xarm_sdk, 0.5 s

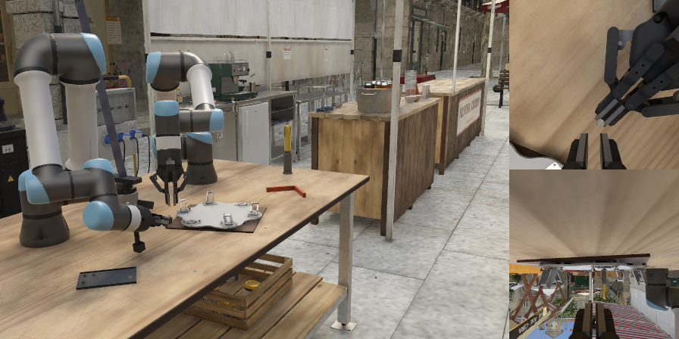R 431 -270 78, 0 95 -32, -100 0 0, 3. L 427 -229 138, 13 -16 -98, -75 -67 1, 11. Camera 1423 -1412 576, -49 84 -23, 86 50 -2
right.set_servo_cartesian([431.4, -270.3, 77.8, 179.8, 71.2, -90.0])
right.set_gripper_position(25)
left.set_servo_cartesian([427.0, -229.3, 138.3, 179.7, -12.0, -48.1])
left.set_gripper_position(111)

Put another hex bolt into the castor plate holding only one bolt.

right.set_servo_cartesian([431.4, -270.8, 77.8, 179.8, 71.2, -90.1])
right.set_gripper_position(0)
left.set_servo_cartesian([423.1, -237.0, 130.0, 180.2, -12.8, -52.2])
